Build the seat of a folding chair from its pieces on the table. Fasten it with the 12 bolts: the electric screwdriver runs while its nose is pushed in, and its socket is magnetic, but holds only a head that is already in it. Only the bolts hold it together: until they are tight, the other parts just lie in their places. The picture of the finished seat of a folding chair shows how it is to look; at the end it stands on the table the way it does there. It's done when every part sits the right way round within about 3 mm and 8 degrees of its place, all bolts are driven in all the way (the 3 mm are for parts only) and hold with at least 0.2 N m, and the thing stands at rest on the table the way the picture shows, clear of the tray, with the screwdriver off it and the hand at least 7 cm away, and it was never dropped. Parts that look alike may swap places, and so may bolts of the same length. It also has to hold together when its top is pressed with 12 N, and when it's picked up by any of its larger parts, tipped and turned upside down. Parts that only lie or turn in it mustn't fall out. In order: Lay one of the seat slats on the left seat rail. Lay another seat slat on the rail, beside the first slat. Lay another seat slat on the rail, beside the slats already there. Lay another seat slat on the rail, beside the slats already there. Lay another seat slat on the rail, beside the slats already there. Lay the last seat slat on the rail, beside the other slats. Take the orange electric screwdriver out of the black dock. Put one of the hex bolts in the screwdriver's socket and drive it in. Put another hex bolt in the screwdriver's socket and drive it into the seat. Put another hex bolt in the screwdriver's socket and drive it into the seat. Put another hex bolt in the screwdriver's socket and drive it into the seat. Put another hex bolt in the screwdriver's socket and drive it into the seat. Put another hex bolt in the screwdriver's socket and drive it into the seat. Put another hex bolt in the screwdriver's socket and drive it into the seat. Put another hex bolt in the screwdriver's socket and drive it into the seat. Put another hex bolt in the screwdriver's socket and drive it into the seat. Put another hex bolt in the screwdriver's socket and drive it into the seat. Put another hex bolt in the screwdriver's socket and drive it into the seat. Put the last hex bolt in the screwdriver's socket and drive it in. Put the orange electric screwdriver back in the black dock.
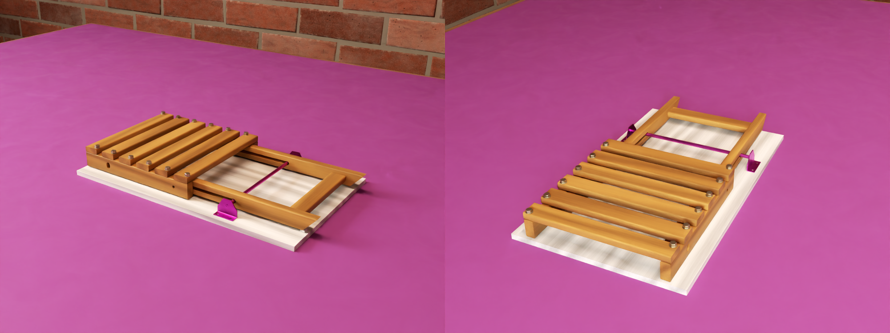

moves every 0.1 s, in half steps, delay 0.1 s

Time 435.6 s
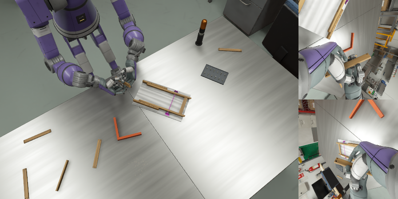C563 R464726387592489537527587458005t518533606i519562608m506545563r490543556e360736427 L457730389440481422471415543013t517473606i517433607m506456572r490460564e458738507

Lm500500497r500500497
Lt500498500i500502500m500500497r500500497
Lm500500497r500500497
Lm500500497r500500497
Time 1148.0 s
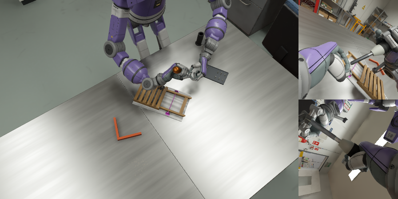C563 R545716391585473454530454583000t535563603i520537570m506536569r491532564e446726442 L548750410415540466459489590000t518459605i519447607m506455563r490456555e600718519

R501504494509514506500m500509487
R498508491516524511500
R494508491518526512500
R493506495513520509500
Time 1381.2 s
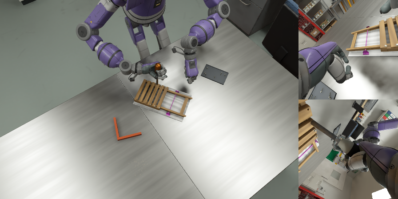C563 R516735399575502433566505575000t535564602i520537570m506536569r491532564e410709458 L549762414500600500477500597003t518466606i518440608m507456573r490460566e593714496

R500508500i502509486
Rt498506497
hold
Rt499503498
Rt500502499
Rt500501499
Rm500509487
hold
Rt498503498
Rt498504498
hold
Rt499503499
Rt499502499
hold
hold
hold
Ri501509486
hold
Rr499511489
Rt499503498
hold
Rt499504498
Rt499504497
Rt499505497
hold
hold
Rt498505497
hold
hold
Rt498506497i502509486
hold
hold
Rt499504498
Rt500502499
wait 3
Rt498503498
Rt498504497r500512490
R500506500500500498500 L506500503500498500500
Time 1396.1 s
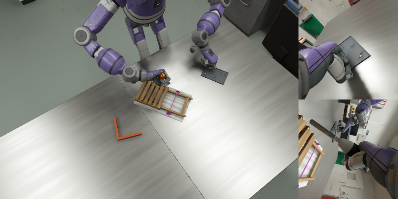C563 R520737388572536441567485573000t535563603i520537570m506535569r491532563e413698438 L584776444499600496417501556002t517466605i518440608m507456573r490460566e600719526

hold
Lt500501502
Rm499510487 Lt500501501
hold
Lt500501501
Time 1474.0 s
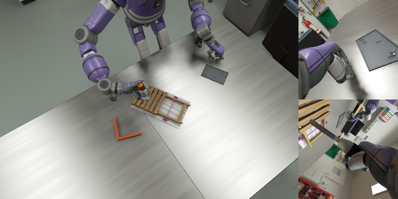C563 R495722362574502433567505574000t535563603i520536570m506535569r491532563e413700440 L597773458505600494407507536003t518466606i519440608m506456574r490460566e569735545

L502466500
Rm500510487 L502454500500504500500
L502450500500514500500
L500452500500526500500e538484515
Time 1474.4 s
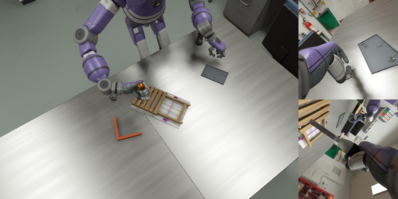C563 R495722362574502433567505574000t535563603i520536570m506535569r491532563e413700440 L597765458505600494408507540003t518466606i519440608m506456574r490460566e571735545

L500468500500540500500
L500484498500554500500
Rm499510487 L502496498500562500500
L502500498500566502500
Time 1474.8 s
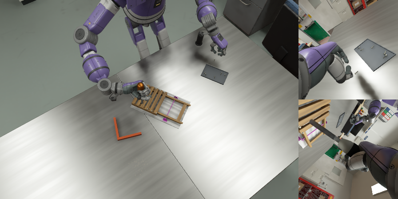C563 R495722362574502433567505574000t535563603i520536570m506535569r491532563e413700440 L597760458503600493427507568003t518466606i519440608m506456574r490460566e582729552

L502502498500570502500
L503504496498568502500
L501502496498568502500
L501502496500570502500
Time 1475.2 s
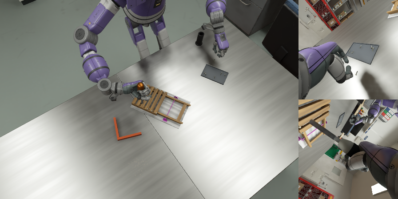C563 R495722362574502433567505574000t535563603i520536570m505535569r491532563e413700440 L597761457499600493474507596003t518466606i519440608m506456574r490460566e597717559

L503502496500570502500
L503504496500568502500
Rm500510487 L505504497500568502500
L505502497500568502500
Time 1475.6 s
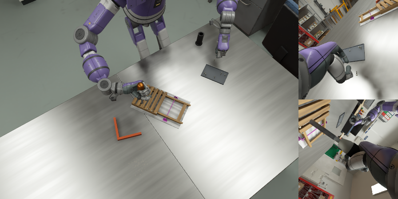C563 R495722362574502433567505574000t535563603i520536570m505535569r491532563e413700440 L597761456495600495522506597003t518466606i519440608m506456574r490460566e609704556

L505502497500566502500
L503502496500568502500
L501502494500570502500
L499502494498570502500
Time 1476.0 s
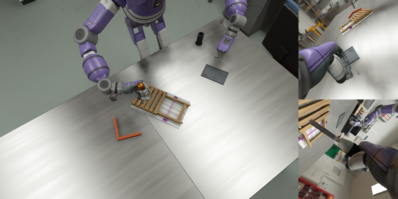C563 R495722362574502433567505574000t535563603i520536570m505535569r491532563e413700440 L597762456493600497560507580003t518466606i519440608m506456574r490460566e613703547

L499502496500568500500
L501504496500570500500
L501504494500568500500
L501506494500566500500
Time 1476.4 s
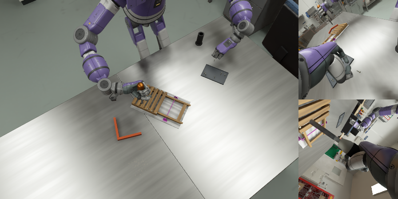C563 R495722362574502433567505574000t535563603i520536570m505535569r491532563e413700440 L597762455491600500593508537003t518466606i519440608m506456574r490460566e612705533

Rm501510487 L501514496500556498500
L498524498500544498500
L498534500502528498500
L498538500502516500500
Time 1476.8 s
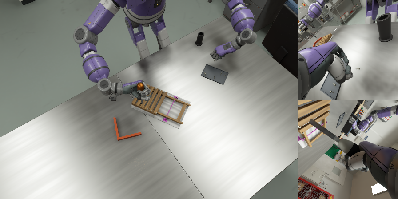C563 R495722362574502433567505574000t535563603i520536570m506535569r491532563e413700440 L597767454492600503599508511003t518466606i519440608m506456574r490460566e610707521

L498538500
L498530500
Rm500510487 L498518500
L500508500
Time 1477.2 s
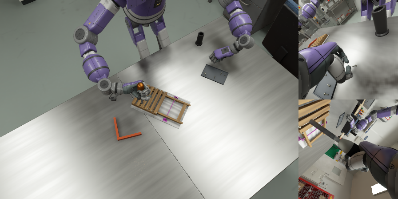C563 R495722362574502433567505574000t535563603i520536570m506535569r491532563e413700440 L597773454492600503599508508003t518466606i519440608m506456574r490460566e608709518

hold
hold
Rr498512490
Rm499510487
hold
hold
Rr499512490
hold
Rt499504498
hold
Rm500510487
Rt499503499
Rt499502499
Rr499512490
hold
hold
hold
hold
Rm501510487
hold
hold
hold
hold
hold
Rm500510487
hold
hold
hold
hold
hold
Rm499510487
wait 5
Rr500512490
Rm500510487
hold
Rr499512490
hold
hold
hold
hold
L501502504500506500500
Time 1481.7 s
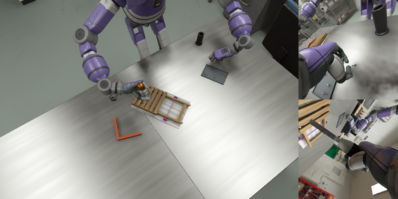C563 R495722362574502433567505574000t535563603i520536570m505535569r491532563e413700440 L597773454492600503599508509003t518466606i519440608m506456574r490460566e608709518

L501506506500512500500
L499508508500516500500
Rr498512490 L499508508500516500500
L498508510500516500500
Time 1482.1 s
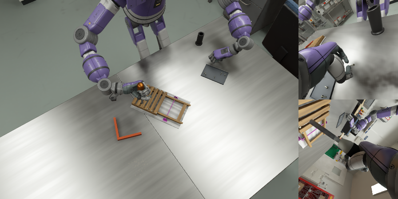C563 R495722362574502433567505574000t535563603i520536570m505535569r491532563e413700440 L597774456492600504600508499003t518466606i519440608m506456574r490460566e608709517

Rm501510487 L499508508500514500500
L499510506500510498500
L502514502
L502514500
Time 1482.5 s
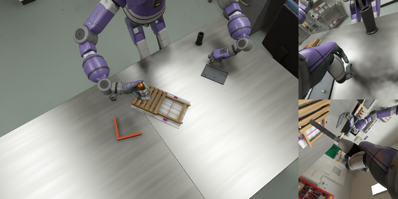C563 R495722362574502433567505574000t535563603i520536570m506535569r491532563e413700440 L597777457493600505599507491003t518466606i519440608m506456574r490460566e607709515

L500512500
Rm500510487 L498510500
L500500500
Li499499500
hold
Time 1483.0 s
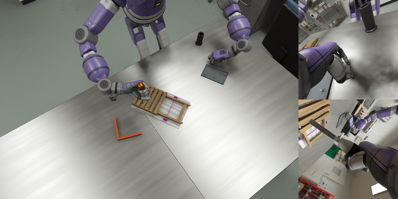C563 R495722362574502433567505574000t535563603i520536570m506535569r491532563e413700440 L597778457493600505599507492003t518466606i518440608m506456574r490460566e607709515

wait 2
Rr499512491 Lt499501501
Rm499510487
L498500500
L498504500
L498506500498502502500
Lt500498499i500503499m500500499
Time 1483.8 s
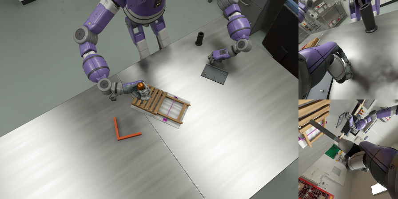C563 R495722362574502433567505574000t535563603i520536570m505535569r491532564e413700440 L597778457493600504599507491003t518466606i518440608m506456574r490460566e607710515

Lt501495498i501505498m500500497r500500497
Rr499512490 Lt501494498i501506498
Rm500510487 L498504502i501504498m500500497r500500497
L500504502t500497500i500503499m500500497r500500497
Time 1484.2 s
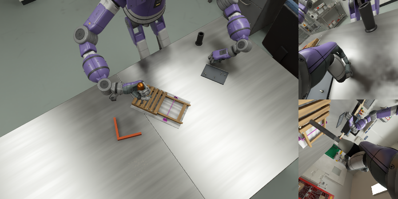C563 R495722362574502433567505574000t535563603i520536570m505535569r491532563e413700440 L597778457493600504599508491000t518460604i519445605m506456571r490460562e606710515

Lt500498500m500500497
L500504500t500498500i500502500m500500497r500499497
Lt500498500i500503499m500500497r500499497
Lt500497500m500500497
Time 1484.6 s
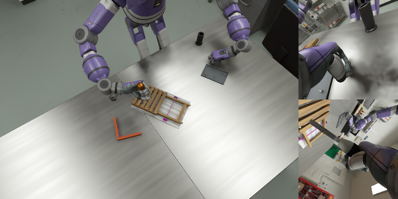C563 R495722362574502433567505574000t535563603i520536570m505535569r491532563e413700440 L597778457493600504599508491000t518459604i519446606m506456567r490459559e606710515

Lm500500497r500499498
Lm500500497r500499498
Rm501510487 Lt500500501i500502500m500499499r500498499
Lm500499501r500499501
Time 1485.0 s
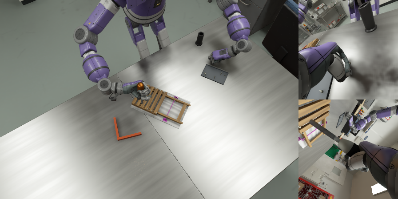C563 R495722362574502433567505574000t535563603i520536570m505535569r491532563e413700440 L597778457493600504599508491000t518459604i519446606m506456564r490458556e606710515

Lm500500502r500500502
Lm500500502r500501502
Li500501500
Ri501509487m500510487 Lm500500501
Lm500500501r500500501
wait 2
Rt499503498 Le470534498
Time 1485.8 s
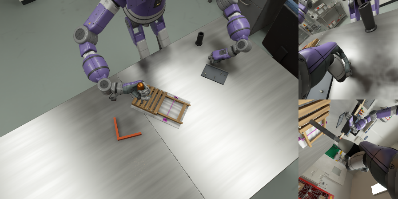C563 R495722362574502433567505574000t535563603i520537570m506535569r491532563e413700440 L597778457493600504599508491000t518459604i519446606m506456566r490458559e606710515

Rt499504498
Rm499510487 Lt500498500i501502499
Rt499504497 L502502502i500503499r500500499
Rt498505497 L502498502t500497500m500500499r500500498
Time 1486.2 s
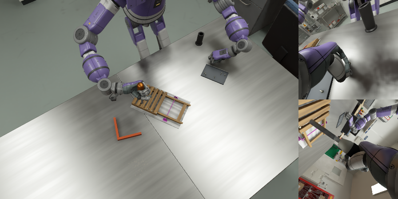C563 R495722362574502433567505574000t535563603i520537570m505535569r491532563e413700440 L597778456493600504599508491000t518459604i519446606m506456567r490458560e603714515

L500490502t500497499i500504498m500500498r500499498
Ri502509486 L500478502t501496499i501505498m500500497r500499498
Rt499505497 L500472502t501497499i501504499
Rt499503498 L500478500i501504498
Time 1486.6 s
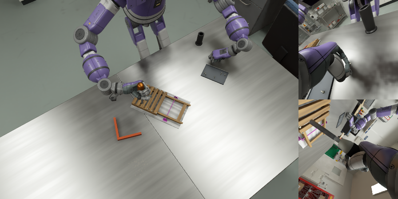C563 R495722362574502433567505574000t535564603i520537570m505535569r491532563e413700440 L597775457493600504599507491000t518459605i519446607m506456564r490457557e604713516

Rt500502499m500510487 L500488500t500495497i501505497
Lm500499500
Rt499502499 Lr500500499
Ri501509486 Lm500499499
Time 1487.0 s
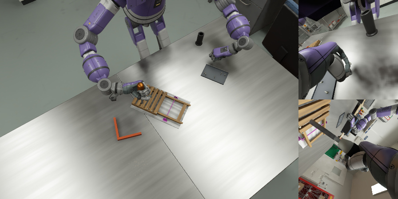C563 R495722362574502433567505574000t535563603i520537570m505535569r491532563e413700440 L597773457493600504599508491000t518459605i519447607m506455563r490457556e604713517

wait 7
Rm501510487
hold
Lt501494497
hold
hold
hold
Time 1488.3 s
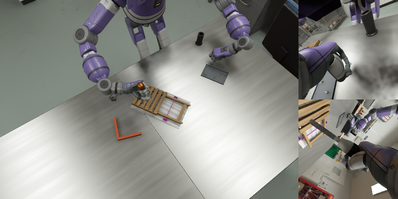C563 R495722362574502433567505574000t535563603i520537570m505535569r491532563e413700440 L597773457493600504599508491000t518459605i519446607m506455562r490457556e604713517

Rm500510487
hold
hold
hold
Rm499510487
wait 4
R500494500t499503498 L500494500
R500486502 L498484500
R500480502t499504498 L500470500
R500478500m500510487 L502454500498498502500
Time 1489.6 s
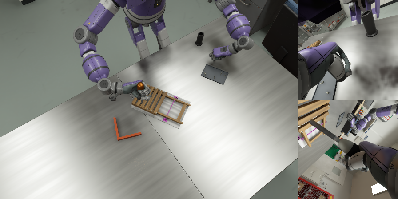C563 R495721362574502433567505574000t535563603i520537570m505535569r491532563e412699440 L596771457493600504599508490000t518459605i519446607m506455562r490457556e605712517

R500478498t498505498 L506442503489496502500
R500482500t499503498i501509485 L506440511478494506500
R500490502t499502499 L508448522466492510500
Rr499512489 L510458530455488514500
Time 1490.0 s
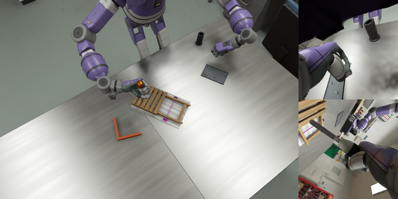C563 R495717362574502433567505574000t535563603i520537570m505535569r491532563e411697440 L597758458489599489599510493000t518459605i519446607m506455562r490457556e608711528

L510468532448484519500
Rt499503498 L508470534443482524500
L505468529444482526500
Rt499504497 L498464522445482530500
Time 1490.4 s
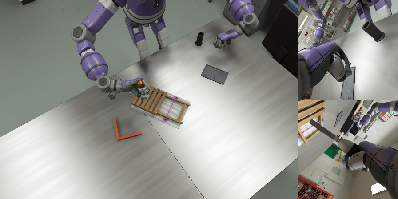C563 R495717362574502433567505574000t535563603i520536570m505535569r491532563e411697440 L599752463480587456598521498000t518459605i519446607m506455562r490457556e606711550

Rm501510487r499512490 L490456510452484538500
Rt499505497 L484446501459484543500
Ri502509486 L478438488471486545500
L470430474485488548500e476522497
